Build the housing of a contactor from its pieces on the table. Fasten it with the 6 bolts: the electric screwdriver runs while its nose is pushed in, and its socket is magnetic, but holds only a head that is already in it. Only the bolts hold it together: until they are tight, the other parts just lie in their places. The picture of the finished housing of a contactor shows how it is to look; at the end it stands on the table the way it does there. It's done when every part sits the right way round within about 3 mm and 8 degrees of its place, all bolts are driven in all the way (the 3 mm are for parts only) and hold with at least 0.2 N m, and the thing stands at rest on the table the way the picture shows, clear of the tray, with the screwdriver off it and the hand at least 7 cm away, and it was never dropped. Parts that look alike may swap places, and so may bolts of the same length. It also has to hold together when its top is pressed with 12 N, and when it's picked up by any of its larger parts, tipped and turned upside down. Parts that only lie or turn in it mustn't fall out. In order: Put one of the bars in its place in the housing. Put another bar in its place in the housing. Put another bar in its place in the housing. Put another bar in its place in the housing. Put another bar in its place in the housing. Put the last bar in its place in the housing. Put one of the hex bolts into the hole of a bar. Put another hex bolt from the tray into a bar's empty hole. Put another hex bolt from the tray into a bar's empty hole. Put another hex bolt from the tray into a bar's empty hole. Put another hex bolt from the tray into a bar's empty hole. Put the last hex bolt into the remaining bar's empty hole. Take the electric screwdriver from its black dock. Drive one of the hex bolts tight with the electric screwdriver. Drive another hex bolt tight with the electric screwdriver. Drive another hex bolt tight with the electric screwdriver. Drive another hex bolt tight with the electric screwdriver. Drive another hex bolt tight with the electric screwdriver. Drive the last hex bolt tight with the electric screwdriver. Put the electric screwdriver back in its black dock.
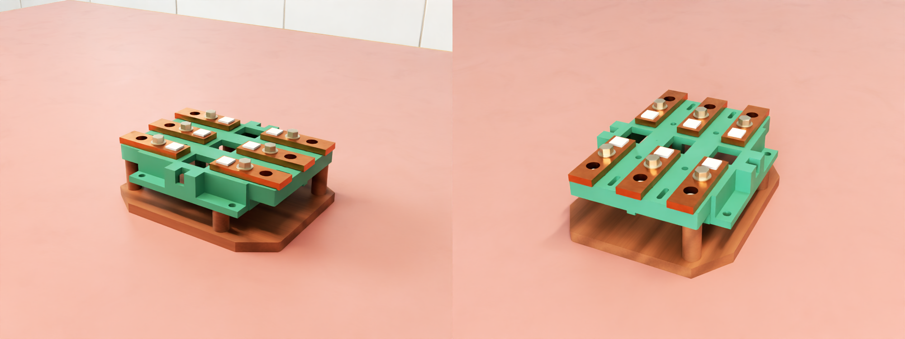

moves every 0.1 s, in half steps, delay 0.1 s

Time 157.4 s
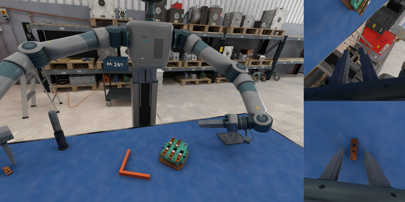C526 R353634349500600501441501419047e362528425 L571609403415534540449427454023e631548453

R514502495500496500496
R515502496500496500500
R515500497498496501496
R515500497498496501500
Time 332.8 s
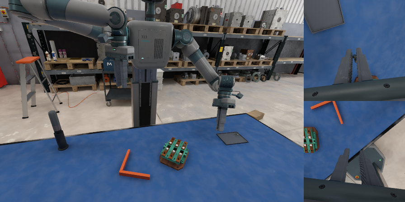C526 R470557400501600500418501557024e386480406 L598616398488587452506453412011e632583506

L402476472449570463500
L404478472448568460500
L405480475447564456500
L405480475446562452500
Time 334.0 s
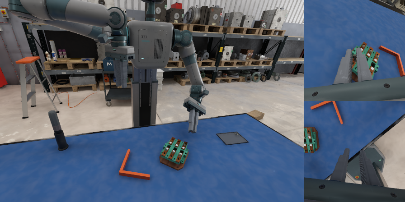C526 R470557400501600500418501557024e386480406 L556608385475546415415448497011e606603517

L433508486455524448500e332546546
L432518483452524445500e371528540
L438528485452522445500e415514535
L451538490458518453500e450506527
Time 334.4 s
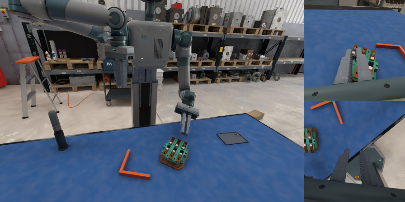C526 R470557400501600500418501557024e386480406 L545610382474532409405476519011e578612524

L468542496468512463500
L484536500e487502511
L494524501490504489500e490502506
L500512502
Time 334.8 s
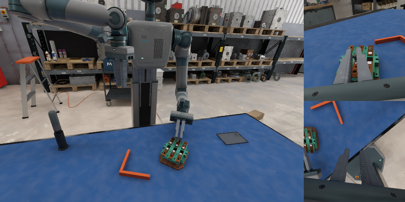C526 R470557400501600500418501557024e386480406 L540616381473521406404499527011e572613529

hold
L501502502
hold
hold
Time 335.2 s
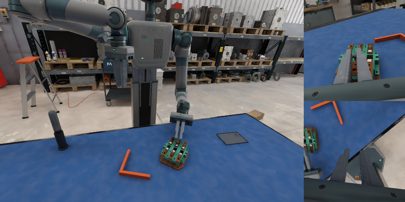C526 R470557400501600500418501557024e386480406 L540618381473520406404500528011e571613529

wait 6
L503500503499498498500
L503504503497498495500
L503510503
L503512503499500496500
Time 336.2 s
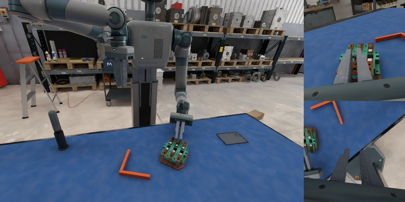C526 R470557400501600500418501557024e386480406 L540618381474520406404502527011e571613529

L504510501
L502508500
L504506501
L503508503
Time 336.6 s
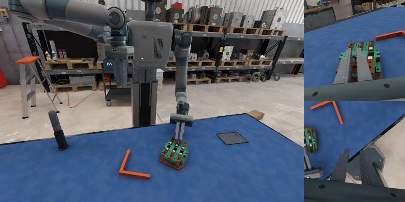C526 R470557400501600500418501557024e386480406 L540619381474520406404503527011e571613529

L503508505
L501508506
L499506506
L497506503
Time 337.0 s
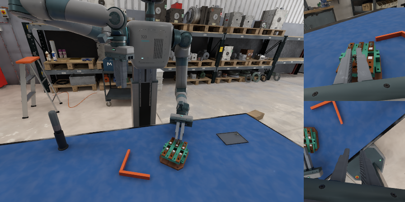C526 R470557400501600500418501557024e386480406 L540619381474519405404503527011e572613530

L500504502
L502504500502500500500
L503504503
hold
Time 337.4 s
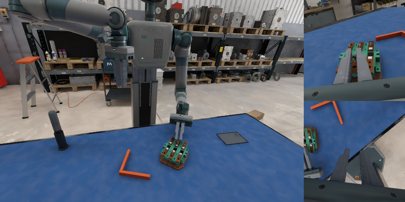C526 R470557400501600500418501557024e386480406 L540619381474520405404503527011e571613530

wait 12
L501502502501500502500
L501496502502500509500
L501494502503500511500
L501500502
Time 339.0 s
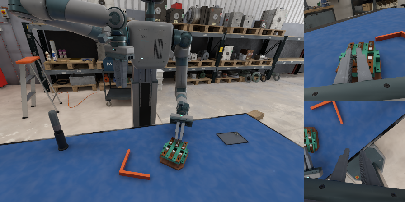C526 R470557400501600500418501557024e386480406 L540619381474519405404502527011e571613530

L501502502501500506500
L501506502
L501506504
L499506504
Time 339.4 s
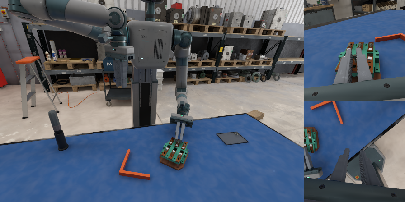C526 R470557400501600500418501557024e386480406 L540620382473519406404497527011e572613530

L500504502
L500504500
L500504498
L504504499
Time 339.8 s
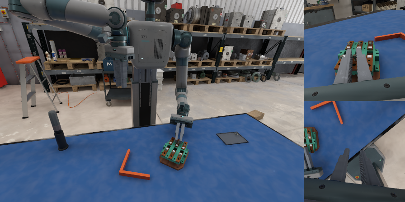C526 R470557400501600500418501557024e386480406 L540621382473519406404497527011e572613530

L506504501
L505506505
L501506506
L499508504
